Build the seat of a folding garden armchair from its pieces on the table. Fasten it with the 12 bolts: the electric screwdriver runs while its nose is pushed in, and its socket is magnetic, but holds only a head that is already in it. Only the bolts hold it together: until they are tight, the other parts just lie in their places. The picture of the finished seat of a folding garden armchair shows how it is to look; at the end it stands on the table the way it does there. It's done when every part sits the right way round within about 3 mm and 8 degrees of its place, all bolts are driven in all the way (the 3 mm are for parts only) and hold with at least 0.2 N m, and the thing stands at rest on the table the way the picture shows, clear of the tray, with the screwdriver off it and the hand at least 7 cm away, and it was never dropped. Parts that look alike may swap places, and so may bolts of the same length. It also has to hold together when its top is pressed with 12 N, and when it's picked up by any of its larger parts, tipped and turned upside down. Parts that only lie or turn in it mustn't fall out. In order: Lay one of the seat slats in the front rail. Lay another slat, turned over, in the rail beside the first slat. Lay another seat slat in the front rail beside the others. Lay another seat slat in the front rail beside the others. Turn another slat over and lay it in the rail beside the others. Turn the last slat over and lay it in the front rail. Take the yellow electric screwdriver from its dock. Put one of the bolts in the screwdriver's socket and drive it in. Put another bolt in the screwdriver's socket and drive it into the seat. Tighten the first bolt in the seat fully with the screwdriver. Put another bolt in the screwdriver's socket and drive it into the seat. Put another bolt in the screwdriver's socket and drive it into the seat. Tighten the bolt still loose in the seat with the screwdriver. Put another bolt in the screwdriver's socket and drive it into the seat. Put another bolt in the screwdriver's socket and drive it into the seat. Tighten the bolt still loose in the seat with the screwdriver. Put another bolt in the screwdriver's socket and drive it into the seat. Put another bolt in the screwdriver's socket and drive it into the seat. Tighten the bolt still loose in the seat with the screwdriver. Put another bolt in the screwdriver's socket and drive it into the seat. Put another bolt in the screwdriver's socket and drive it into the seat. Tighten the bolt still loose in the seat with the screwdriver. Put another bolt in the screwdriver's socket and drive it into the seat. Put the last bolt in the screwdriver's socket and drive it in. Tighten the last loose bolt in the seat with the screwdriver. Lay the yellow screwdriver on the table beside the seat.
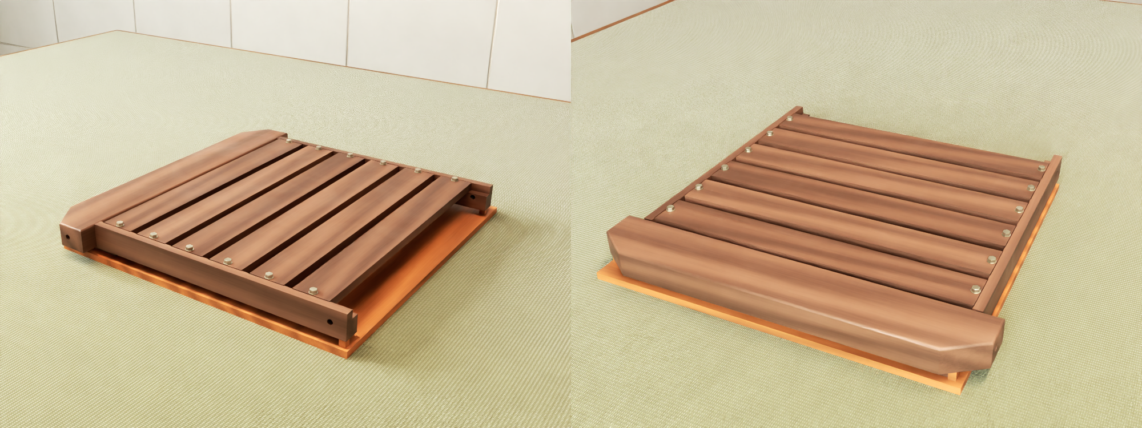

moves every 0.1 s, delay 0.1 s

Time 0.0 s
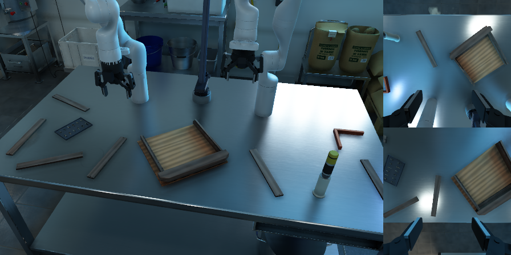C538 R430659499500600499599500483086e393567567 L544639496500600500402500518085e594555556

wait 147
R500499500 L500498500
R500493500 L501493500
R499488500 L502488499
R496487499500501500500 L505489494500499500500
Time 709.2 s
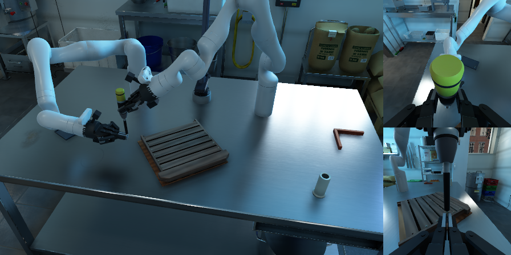C538 R433699489598513482482499402002e335641563 L436663488419558508510500599031e550575527

L499504502
L498504502
L498504501
hold
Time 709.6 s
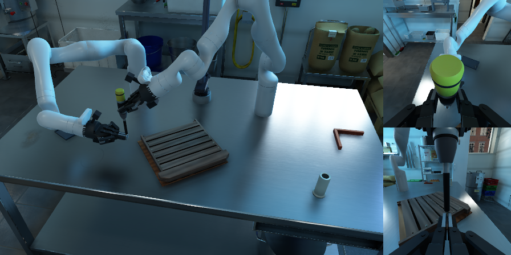C538 R433699489598513482482499402002e335641563 L436664489419558508510501599031e549575527

hold
hold
hold
hold
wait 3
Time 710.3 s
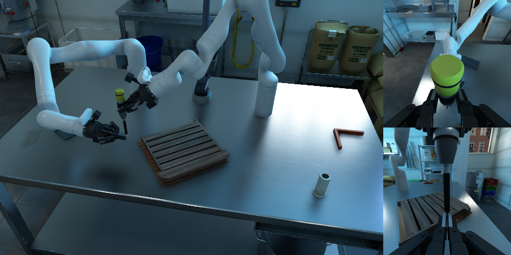C538 R433699489598513482482499402002e335641563 L436664489419558508510501599031e549575527

hold
L500504501
L501505501
L502507501
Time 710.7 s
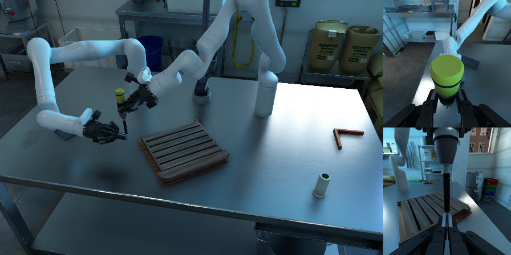C538 R433699489598513482482499402002e335641563 L436664489419558508510501599031e550575527

L502509501
L502510502
hold
L502509501
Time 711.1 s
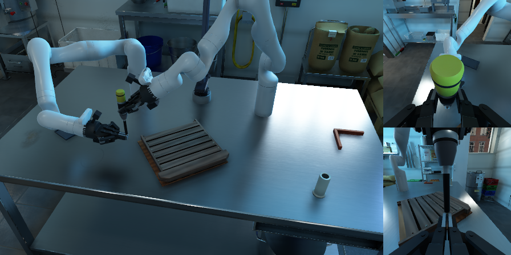C538 R433699489598513482482499402002e335641563 L436665489418557508510501599031e550575526

L501508501
hold
L501502501
L501499500
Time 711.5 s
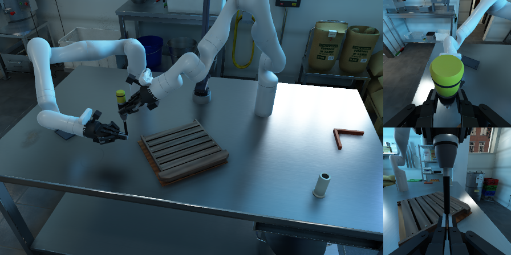C538 R433699489598513482482499402002e335641563 L436665489419558508510501599031e550575526

L500499501
L499501501
hold
hold
